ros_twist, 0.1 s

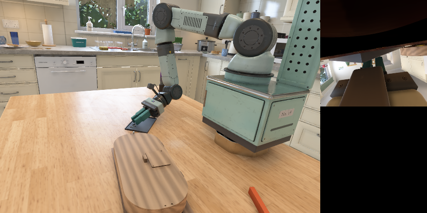R 310 -284 25, 88 18 -43, -20 98 -1, 14. Camera 606 414 370, -47 -81 -35, -87 48 7

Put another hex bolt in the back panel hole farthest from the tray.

twist: {linear: {x: 0.000, y: 0.000, z: 0.000}, angular: {x: 0.00, y: 0.00, z: 0.00}}
gripper: {position: 0.014}
